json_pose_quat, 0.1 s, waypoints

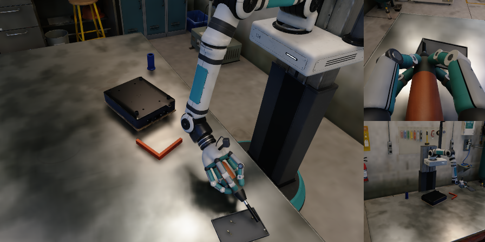R 491 346 69, -15 90 -41, 64 -23 -73, 30, tips 0 -22 146, 21 -7 146, 13 19 146, -14 19 147, -22 -6 146. Base. Camera 874 729 773, -34 -68 -65, -90 43 2
{"arm": {"position": [0.491, 0.346, 0.069], "rotation": [0.529, -0.773, -0.327, -0.129], "gripper": 0.030, "thumb": [0.000, -0.022, 0.146], "index": [0.021, -0.007, 0.146], "middle": [0.013, 0.019, 0.146], "ring": [-0.014, 0.019, 0.147], "little": [-0.022, -0.006, 0.146]}, "base": [0.000, 0.000, 0.000]}

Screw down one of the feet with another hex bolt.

{"arm": {"position": [0.491, 0.346, 0.070], "rotation": [0.530, -0.771, -0.328, -0.131], "gripper": 0.016, "thumb": [-0.003, -0.002, 0.135], "index": [-0.002, 0.000, 0.133], "middle": [-0.005, -0.004, 0.127], "ring": [0.006, -0.010, 0.122], "little": [0.010, 0.007, 0.123]}, "base": [0.000, 0.000, -0.001]}
